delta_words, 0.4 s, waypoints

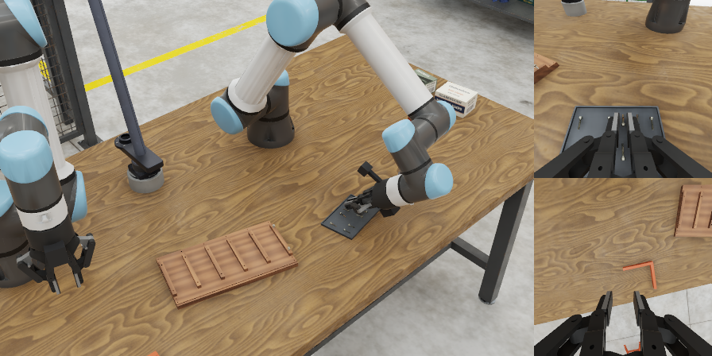R -383 839 766, 0 100 -1, 91 0 42, 30. L 202 1099 1251, -60 64 47, 61 0 79, 10. Camera 1140, -2 63 78, 100 2 0

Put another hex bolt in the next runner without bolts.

R right 0 L left 2 down 13 away 2 ccw 1
